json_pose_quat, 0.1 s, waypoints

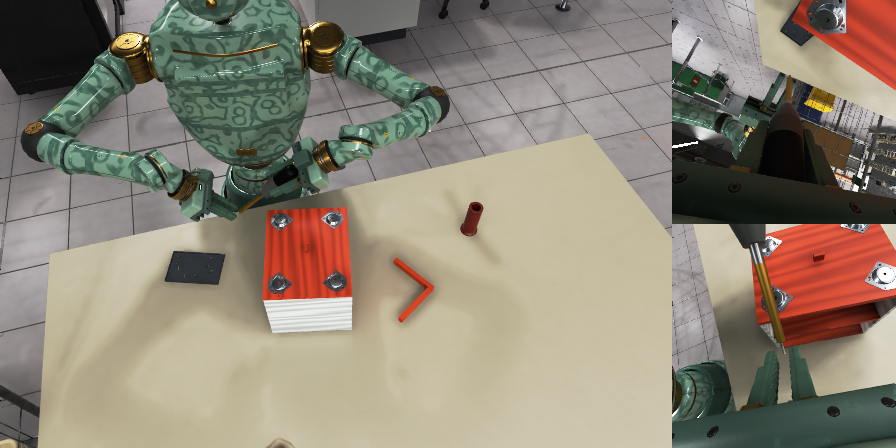R 460 -9 247, 0 64 -77, 100 0 0, 14. L 463 105 344, 8 -88 -46, 97 18 -18, 36. Base. Camera 1204 206 1219, -58 3 -82, 7 100 -2
{"right": {"position": [0.460, -0.009, 0.247], "rotation": [0.242, -0.666, -0.663, -0.240], "gripper": 0.014}, "left": {"position": [0.463, 0.105, 0.344], "rotation": [0.343, 0.509, 0.687, -0.388], "gripper": 0.036}, "base": [0.000, 0.000, 0.000]}

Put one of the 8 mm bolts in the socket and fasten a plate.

{"right": {"position": [0.461, -0.036, 0.232], "rotation": [0.211, -0.661, -0.686, -0.218], "gripper": 0.016}, "left": {"position": [0.464, 0.114, 0.354], "rotation": [0.343, 0.510, 0.688, -0.386], "gripper": 0.026}, "base": [0.000, 0.000, -0.001]}
